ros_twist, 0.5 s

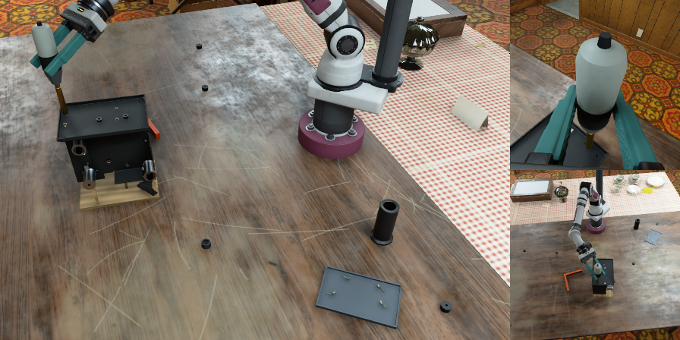R 422 -474 314, 85 -23 -47, -25 -97 1, 37. Camera 1024 250 795, -68 -31 -66, -42 91 1

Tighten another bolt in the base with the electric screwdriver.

twist: {linear: {x: 0.001, y: -0.002, z: -0.006}, angular: {x: 0.00, y: 0.00, z: 0.00}}
gripper: {position: 0.000}
